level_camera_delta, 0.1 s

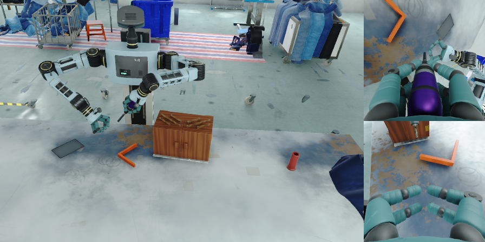R -383 992 1354, 70 69 -20, -33 7 -94, 8, tips 19 -12 109, 19 12 109, -19 12 109, -19 -12 110. L -245 820 1320, -55 81 17, -83 -56 -3, 7, tips 18 12 129, 19 -12 130, -19 -5 128, -19 4 128. Base. Camera 1832, 3 56 83, 100 -5 0

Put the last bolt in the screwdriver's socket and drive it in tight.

R469463504519518511501t500500500i500501500m500500500r500500500 L530441497497500487493t498475484i510537472m500529478r500470476 B500500500
